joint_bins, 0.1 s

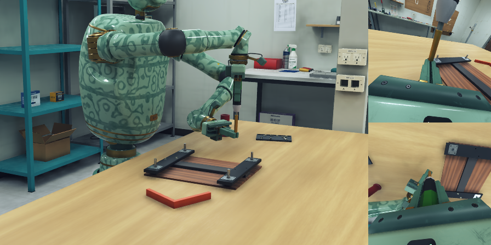R joints 106 15 -90 85 132 -112 85, 520 -38 225, 0 0 -100, 35 -94 0, 30. L joints 75 15 -121 102 -10 -92 -36, 512 -35 85, 90 -43 -8, -43 -90 0, 3. Torso joints 275. Base. Camera 1163 -1779 502, -43 88 -20, 90 44 2

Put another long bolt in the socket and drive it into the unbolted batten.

129 128 128 128 129 128 128 1 128 128 128 128 128 128 128 1 128 128 128 128
